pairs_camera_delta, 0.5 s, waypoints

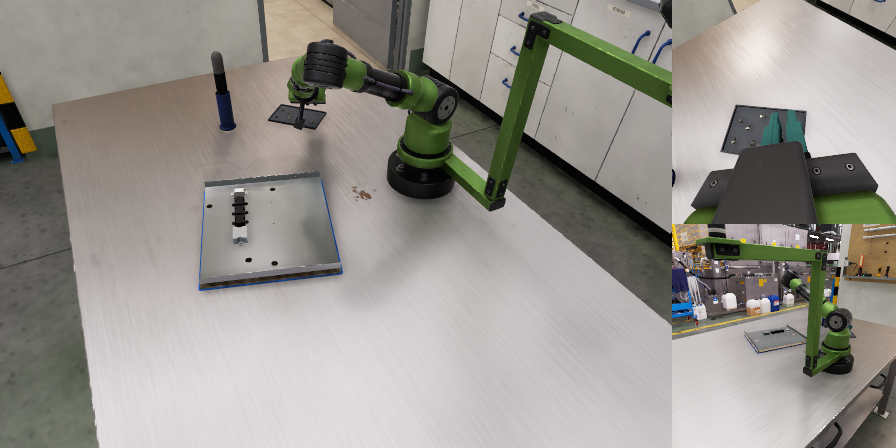R -70 -354 1411, 5 -6 100, 100 3 -5, 11. Camera 752, 0 -74 -67

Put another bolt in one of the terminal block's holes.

position x=+15 y=-5 z=+23 rotation rx=+5.6 ry=+8.2 rz=+7.5
